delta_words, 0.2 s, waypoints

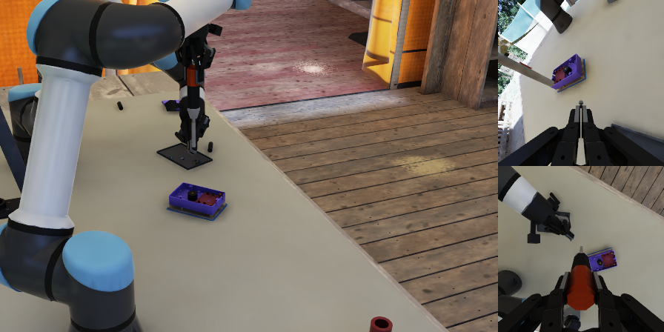R -120 558 1617, 0 100 -1, 76 -1 -65, 32. L -128 796 1680, 7 52 -85, -71 62 33, 2. Camera 876, 2 45 89, 100 -4 0

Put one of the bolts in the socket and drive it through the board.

R right 1 down 1 away 1 tipaway 0 close 10 L right 1 down 1 near 6 tipnear 4 ccw 5 tipleft 8 close 2
